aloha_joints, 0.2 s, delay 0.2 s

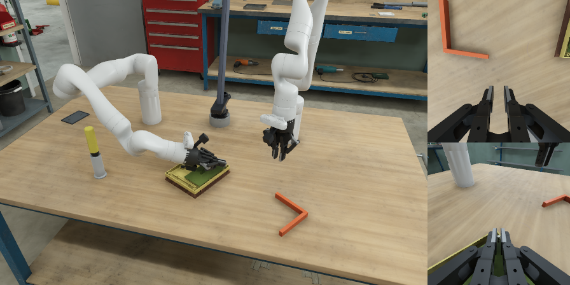R joints -10 80 -55 94 -17 35 119, 388 98 61, -42 81 -41, 88 47 3, 6. L joints -7 17 -12 120 6 42 17, 401 312 150, 2 0 -100, -44 -90 -1, 18. Camera 1350 345 812, -80 -22 -55, -26 96 -1
[-0.121, 0.305, -0.215, 2.091, 0.100, 0.742, 0.297, 0.21, -0.168, 1.399, -0.958, 1.647, -0.290, 0.608, 2.080, 0.07]

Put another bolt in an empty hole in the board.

[-0.126, 0.306, -0.216, 2.089, 0.096, 0.744, 0.303, 0.21, -0.168, 1.405, -0.957, 1.645, -0.288, 0.607, 2.083, 0.00]
